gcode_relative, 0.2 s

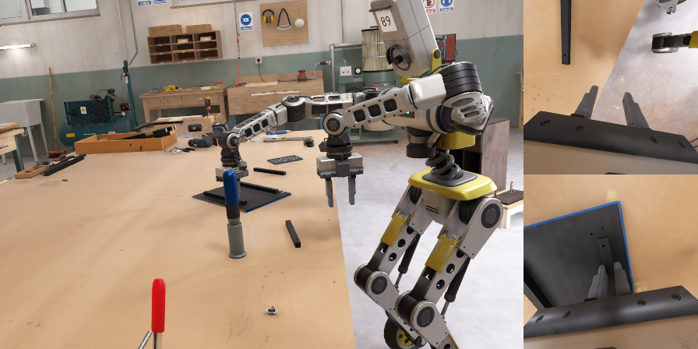R 596 -299 25, 0 1 -100, 93 36 1, 14. L 463 188 122, -1 0 -100, -95 31 1, 45. Base. Camera 1077 1181 521, -36 -90 -26, -92 39 -8

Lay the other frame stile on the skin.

T1 G91 G1 X-0.2 Y-0.3 Z-1.9 A0.0 B0.0 C0.0 S0.0
